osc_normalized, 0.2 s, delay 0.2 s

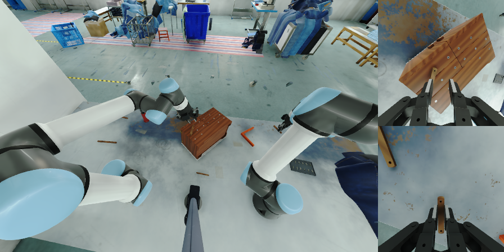R 594 -624 47, 0 3 -100, -50 87 3, 11. L 397 66 279, 17 -35 -92, 18 -91 38, 30. Camera -87 11 856, 60 9 -80, 15 -99 0

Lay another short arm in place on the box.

[-0.046, 0.238, 0.148, 0.152, 0.053, 0.071, 1.00, 0.058, 0.019, 0.060, -0.172, -0.047, 0.092, 0.30]
